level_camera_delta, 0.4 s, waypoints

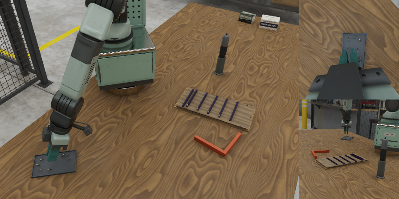R -322 744 586, -38 91 -15, -38 0 92, 12. Camera 809, 1 65 76, 100 -1 0

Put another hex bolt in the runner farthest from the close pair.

R450511481496501509500
